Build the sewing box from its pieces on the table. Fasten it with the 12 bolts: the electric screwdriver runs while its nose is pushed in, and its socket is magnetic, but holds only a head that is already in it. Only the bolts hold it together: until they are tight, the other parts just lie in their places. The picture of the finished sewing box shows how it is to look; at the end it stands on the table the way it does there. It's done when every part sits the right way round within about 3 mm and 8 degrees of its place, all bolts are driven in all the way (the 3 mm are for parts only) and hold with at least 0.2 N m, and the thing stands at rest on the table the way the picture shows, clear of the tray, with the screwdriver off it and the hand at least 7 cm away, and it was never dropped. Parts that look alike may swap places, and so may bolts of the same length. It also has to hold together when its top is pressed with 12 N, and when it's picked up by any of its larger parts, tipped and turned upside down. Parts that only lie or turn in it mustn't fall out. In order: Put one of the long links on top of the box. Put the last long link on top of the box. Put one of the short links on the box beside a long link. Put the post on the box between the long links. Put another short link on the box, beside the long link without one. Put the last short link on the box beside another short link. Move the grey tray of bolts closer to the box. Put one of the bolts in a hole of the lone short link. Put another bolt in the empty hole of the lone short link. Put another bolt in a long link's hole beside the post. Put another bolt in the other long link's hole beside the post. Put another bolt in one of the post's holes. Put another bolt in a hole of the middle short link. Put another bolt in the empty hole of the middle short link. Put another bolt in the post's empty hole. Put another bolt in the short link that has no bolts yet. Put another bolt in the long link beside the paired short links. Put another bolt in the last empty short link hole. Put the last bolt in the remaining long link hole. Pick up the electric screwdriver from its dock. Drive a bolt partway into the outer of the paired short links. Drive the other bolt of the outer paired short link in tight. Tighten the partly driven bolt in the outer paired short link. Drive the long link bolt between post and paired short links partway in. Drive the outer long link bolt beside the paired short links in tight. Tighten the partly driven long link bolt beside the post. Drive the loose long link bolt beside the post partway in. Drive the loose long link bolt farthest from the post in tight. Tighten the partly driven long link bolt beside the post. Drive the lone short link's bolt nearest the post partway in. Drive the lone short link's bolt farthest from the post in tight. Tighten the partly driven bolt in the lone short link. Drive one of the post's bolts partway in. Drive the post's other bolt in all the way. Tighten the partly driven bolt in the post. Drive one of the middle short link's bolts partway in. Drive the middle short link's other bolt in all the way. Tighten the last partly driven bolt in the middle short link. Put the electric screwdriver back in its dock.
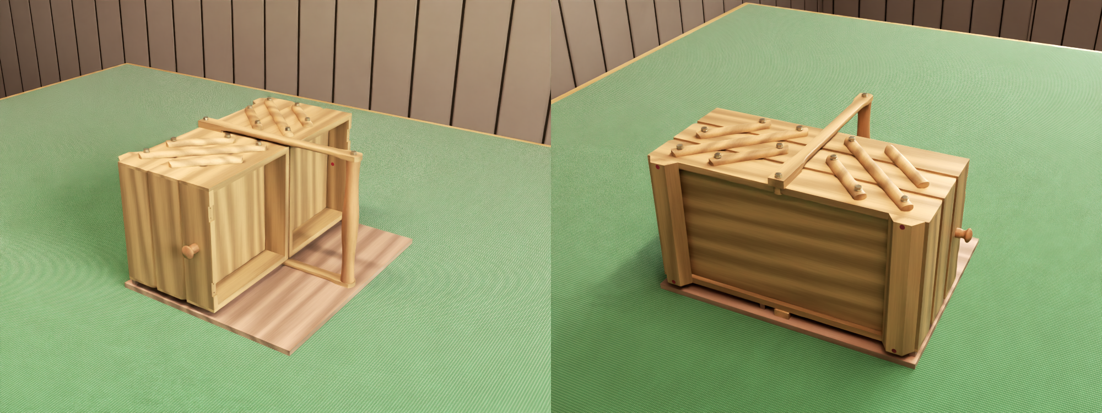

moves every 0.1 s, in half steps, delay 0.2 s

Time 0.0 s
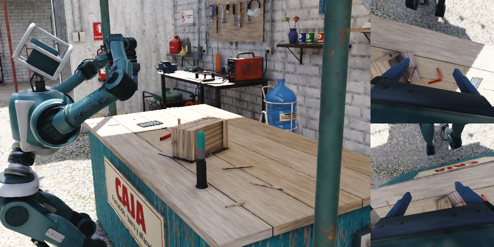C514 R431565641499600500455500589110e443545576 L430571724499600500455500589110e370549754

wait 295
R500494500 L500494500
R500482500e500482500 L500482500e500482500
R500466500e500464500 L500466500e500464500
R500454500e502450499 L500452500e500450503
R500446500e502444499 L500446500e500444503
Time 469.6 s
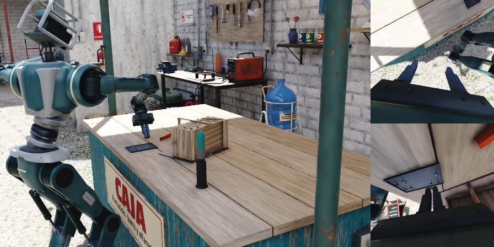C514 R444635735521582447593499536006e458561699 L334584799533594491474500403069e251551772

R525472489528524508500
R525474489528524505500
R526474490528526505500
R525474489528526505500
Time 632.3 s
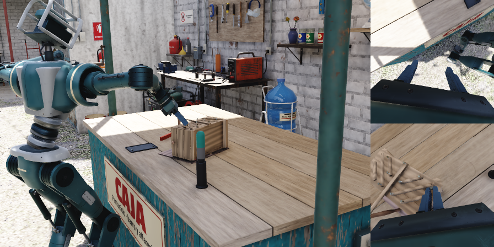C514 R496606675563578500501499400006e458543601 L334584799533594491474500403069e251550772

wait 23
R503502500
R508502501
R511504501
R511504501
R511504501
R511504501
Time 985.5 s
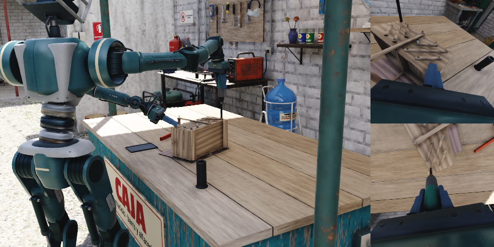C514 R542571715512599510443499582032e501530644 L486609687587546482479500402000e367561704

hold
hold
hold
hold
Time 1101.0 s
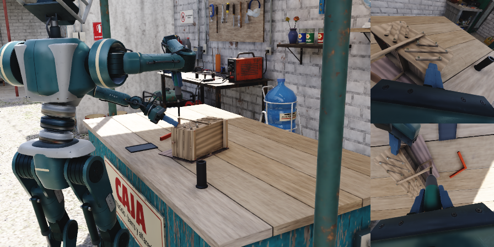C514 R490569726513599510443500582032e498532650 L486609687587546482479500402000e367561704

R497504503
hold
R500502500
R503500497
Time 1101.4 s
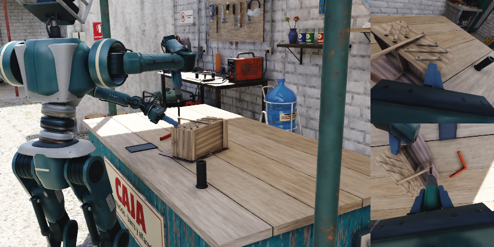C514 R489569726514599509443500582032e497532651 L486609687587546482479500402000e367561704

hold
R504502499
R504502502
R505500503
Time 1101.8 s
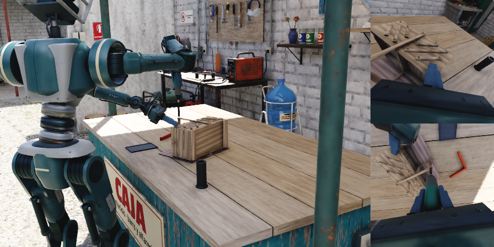C514 R490569726513599510443500582032e498532650 L486609687587546482479500402000e367561704

R504500505
R501500504
R498500504
R497500503
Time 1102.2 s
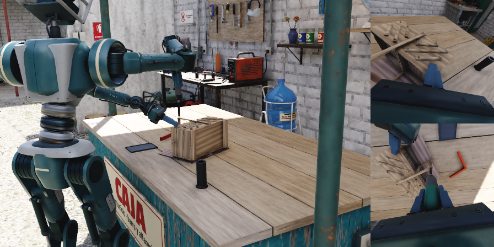C514 R490569726513599509443500582032e497532651 L486609687587546482479500402000e367561704

R496500501
R497500497
R500502497501500502500
hold
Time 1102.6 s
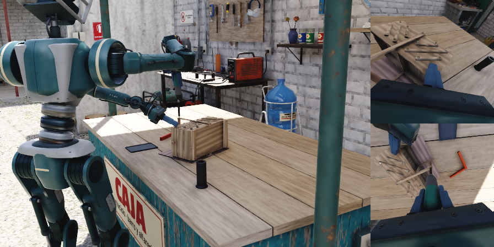C514 R489569726514599509443501582032e497532651 L486609687587546482479500402000e367561704

hold
hold
hold
R501500502
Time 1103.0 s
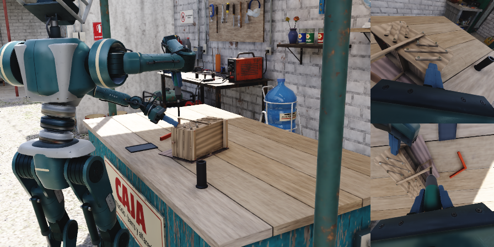C514 R490569726513599509443500582032e497532650 L486609687587546482479500402000e367561704

hold
hold
hold
hold
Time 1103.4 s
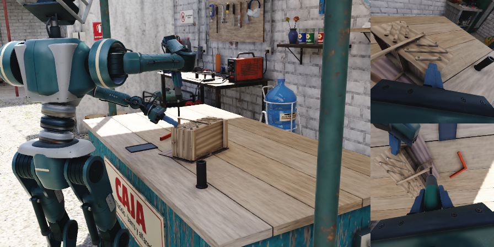C514 R490569726513599509443500582032e497532650 L486609687587546482479500402000e367561704

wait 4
R500502500
R500504500
R502506499
R502510499
R502512499
R500512500
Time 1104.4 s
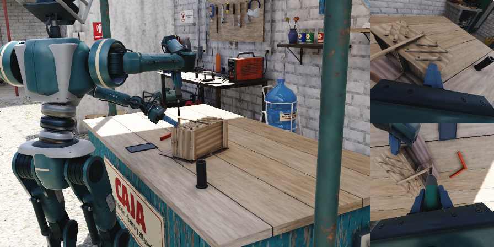C514 R490569726513599510443500582032e497532650 L486609687587546482479500402000e367561704

R501512502
R501512502
R501512502
hold
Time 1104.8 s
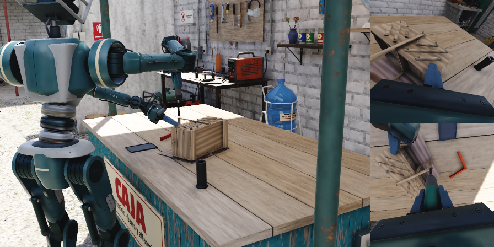C514 R490570726513599510443500582032e497532650 L486609687587546482479500402000e367561704

hold
hold
hold
hold
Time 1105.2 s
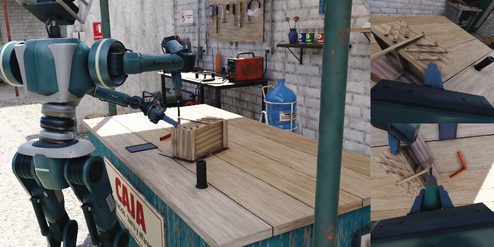C514 R490570726513599509443500582032e497533650 L486609687587546482479500402000e367561704

hold
R501512502
hold
hold
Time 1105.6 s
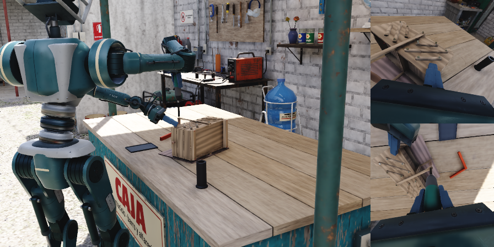C514 R490570726513599509443500582032e497533650 L486609687587546482479500402000e367561704

hold
hold
hold
hold
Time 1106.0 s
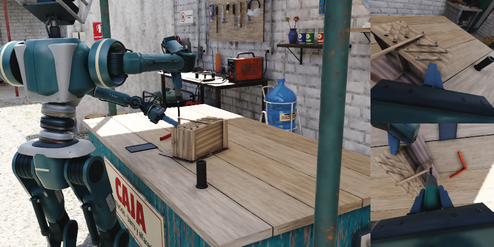C514 R490570726513599509443500582032e497533650 L486609687587546482479500402000e367561704

R502512499
hold
hold
R500510500
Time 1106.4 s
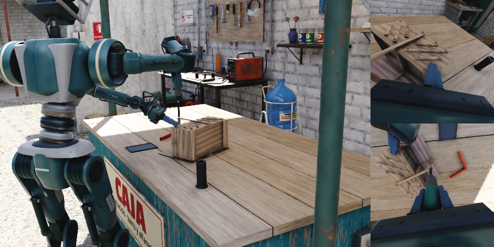C514 R490570726513599510443500582032e498533650 L486609687587546482479500402000e367561704

hold
hold
R501510502
R501512502
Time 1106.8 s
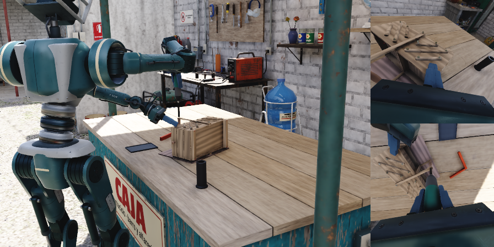C514 R490570726514599510443500582032e498533650 L486609687587546482479500402000e367561704

hold
hold
hold
R503512500
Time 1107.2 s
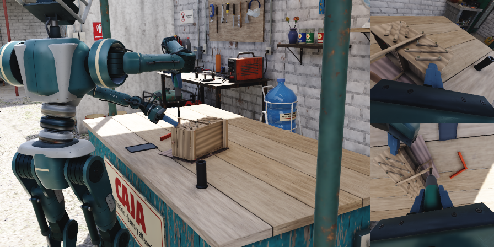C514 R490571726514599510443500582032e497533650 L486609687587546482479500402000e367561704

hold
hold
hold
R500512500
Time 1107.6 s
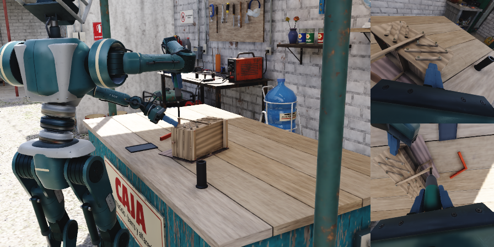C514 R490571726513599510443500582032e498533650 L486609687587546482479500402000e367561704

hold
hold
hold
hold
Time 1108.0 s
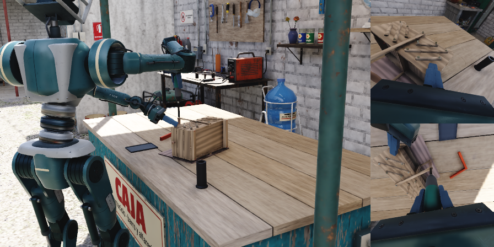C514 R490571726514599510443500582032e498533650 L486609687587546482479500402000e367561704

R501512502
hold
hold
hold
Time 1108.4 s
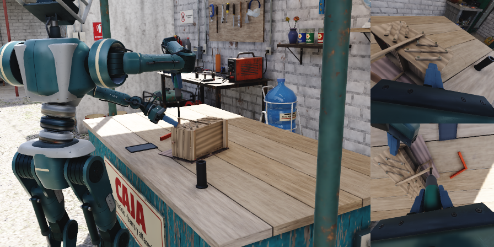C514 R490571726513599509443500582032e497533650 L486609687587546482479500402000e367561704

hold
hold
hold
hold
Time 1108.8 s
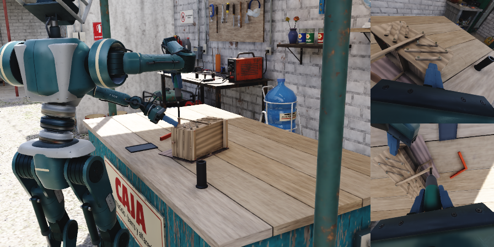C514 R490571726513599509443500582032e497533650 L486609687587546482479500402000e367561704

hold
hold
hold
hold
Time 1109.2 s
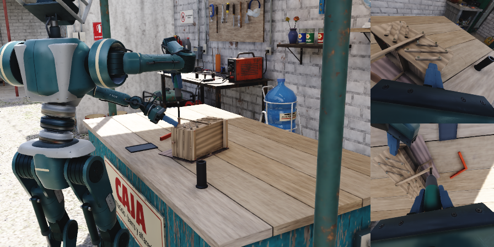C514 R490571726513599509443500582032e497533650 L486609687587546482479500402000e367561704

hold
hold
hold
R501512502
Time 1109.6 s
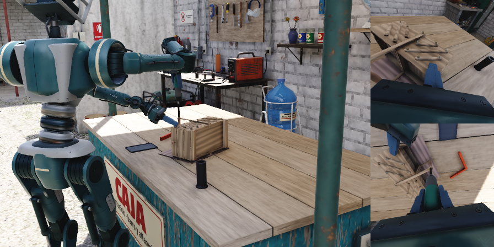C514 R490571726513599509443500582032e497533650 L486609687587546482479500402000e367561704

hold
hold
hold
hold
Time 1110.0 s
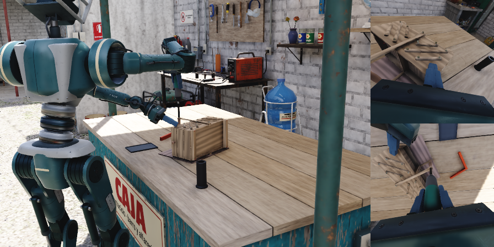C514 R490571726514599509443500582032e497533650 L486609687587546482479500402000e367561704

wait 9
R501512502
R500514500
hold
hold
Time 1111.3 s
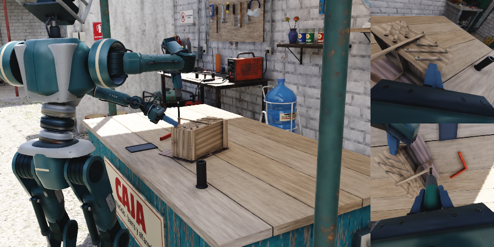C514 R490571726514599509443500582032e497533650 L486609687587546482479500402000e367561704

hold
hold
hold
hold
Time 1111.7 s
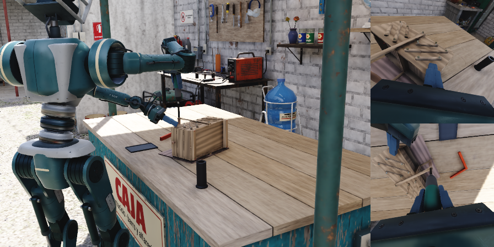C514 R489571726514599510443500582032e497533650 L486609687587546482479500402000e367561704

hold
hold
hold
hold
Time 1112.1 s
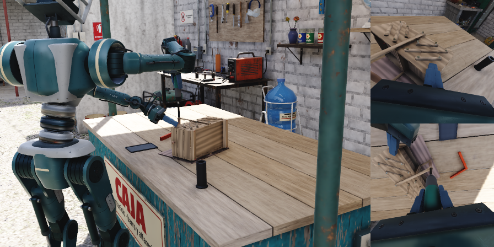C514 R489571726514599510443500582032e497533650 L486609687587546482479500402000e367561704

hold
hold
R501504502
R500478503
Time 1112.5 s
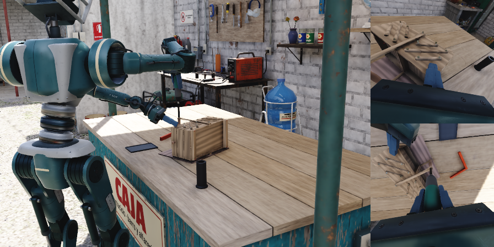C514 R489571726514599510443500582032e497533650 L486609687587546482479500402000e367561704

R501456502
R503454497
R511470488
R532486472
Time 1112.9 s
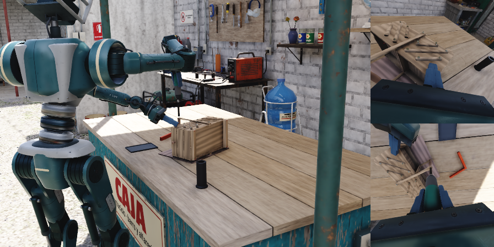C514 R490566726513599509443500582032e497530651 L486609687587546482479500402000e367561704

R553496454
R563500442
R568502438
R571500441
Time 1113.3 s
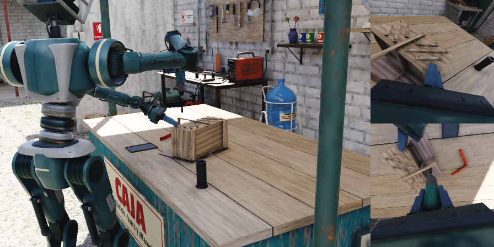C514 R497564719513599510443500582032e502530642 L486609687587546482479500402000e367561704

R573500441
R572502440
R570504437
R563502442
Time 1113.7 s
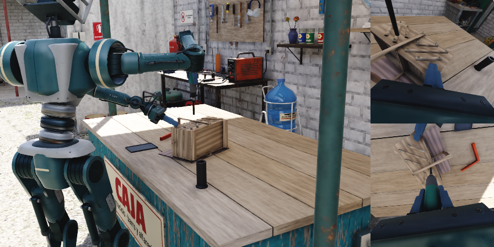C514 R512564707513599510443500582032e507531628 L486609687587546482479500402000e367561704

R556502451
R539502466
R523500480
R511498491e502492490
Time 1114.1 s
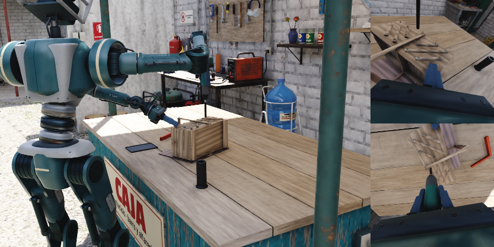C514 R525565695513599510443500582032e509531618 L486609687587546482479500402000e367561704

hold
hold
hold
hold
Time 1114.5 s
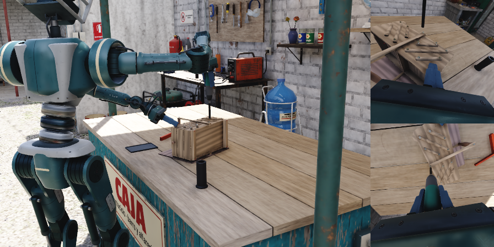C514 R527565693513599510443500582032e510530616 L486609687587546482479500402000e367561704

hold
hold
hold
hold
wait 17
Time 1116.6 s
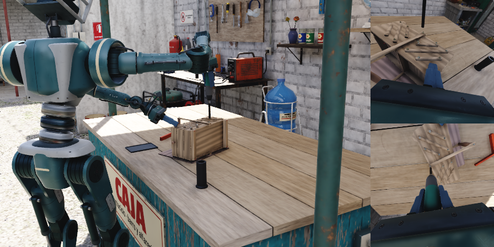C514 R527565693513599510443500582032e510530616 L486609687587546482479500402000e367561704

hold
hold
hold
hold
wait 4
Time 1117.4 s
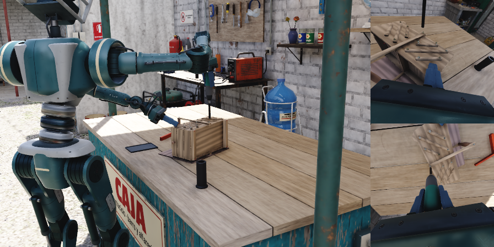C514 R527565693513599510443500582032e510530616 L486609687587546482479500402000e367561704

hold
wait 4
R497504497
R496512495
R496516495
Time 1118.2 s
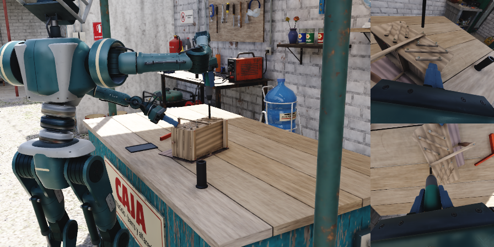C514 R527565693513599510443500582032e510530616 L486609687587546482479500402000e367561704

R497514497
R499510498
R499506498
hold
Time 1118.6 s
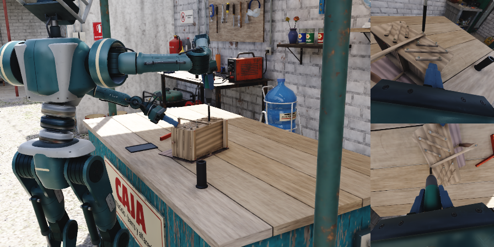C514 R526569693513599510443500582032e510531615 L486609687587546482479500402000e367561704

R500502500
R500504500
hold
R500506500
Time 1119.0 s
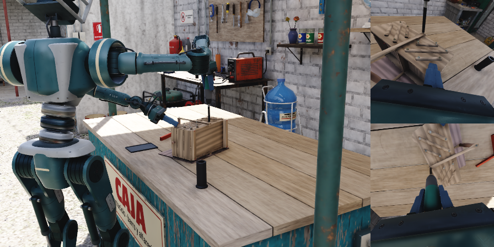C514 R526569692513599510443499582032e510531614 L486609687587546482479500402000e367561704

R500508500
hold
R500506500
R500508500
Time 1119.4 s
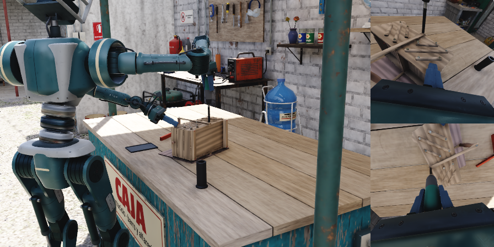C514 R526570692513599510443499582032e510531614 L486609687587546482479500402000e367561704

R500510500
R500512500
R500514500
hold
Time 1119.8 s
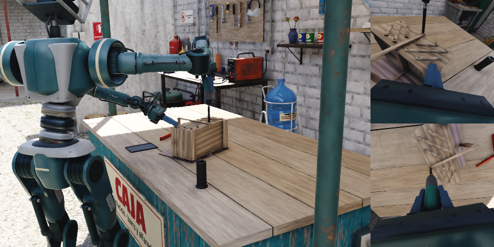C514 R526570692513599510443500582032e510531614 L486609687587546482479500402000e367561704

hold
hold
hold
R502510499
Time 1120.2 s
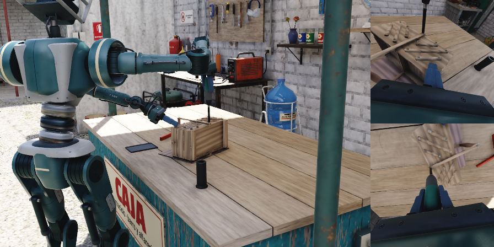C514 R526570693514599510443500582032e510531614 L486609687587546482479500402000e367561704

hold
hold
hold
R501512502
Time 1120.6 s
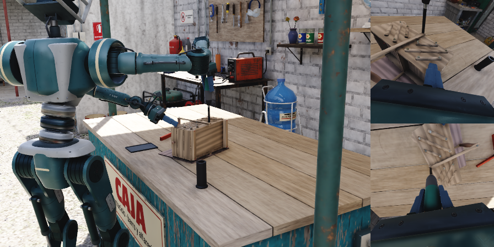C514 R526571692513599510443499582032e510531614 L486609687587546482479500402000e367561704

hold
hold
R500510500
hold
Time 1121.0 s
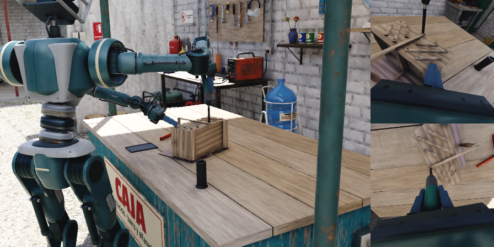C514 R526571693513599510443500582032e510531614 L486609687587546482479500402000e367561704

hold
hold
hold
R502512499
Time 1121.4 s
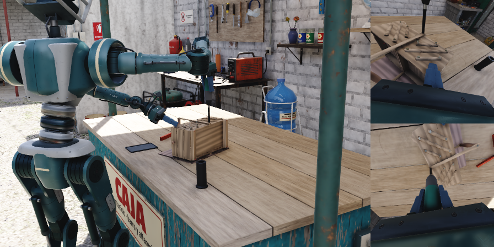C514 R526571693514599510443500582032e510531614 L486609687587546482479500402000e367561704

hold
hold
hold
hold
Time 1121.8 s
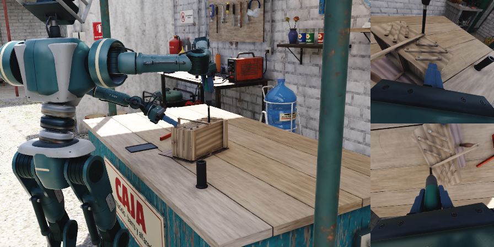C514 R526571692513599510443499582032e510532614 L486609687587546482479500402000e367561704

hold
R503512500
hold
hold
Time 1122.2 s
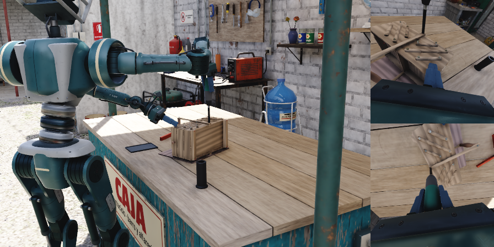C514 R526571692513599510443499582032e510532614 L486609687587546482479500402000e367561704

hold
hold
hold
hold
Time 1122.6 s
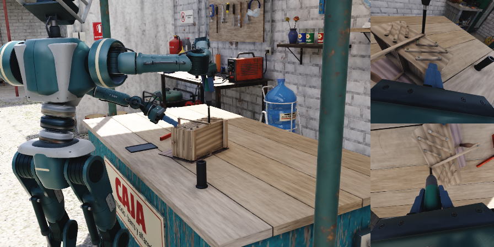C514 R526571692513599510443499582032e510532614 L486609687587546482479500402000e367561704

hold
hold
hold
hold
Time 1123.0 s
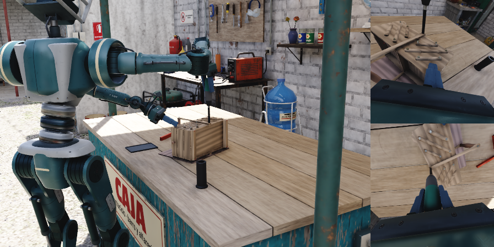C514 R526571692513599510443499582032e510532614 L486609687587546482479500402000e367561704

R501512502
hold
hold
R503512500
hold
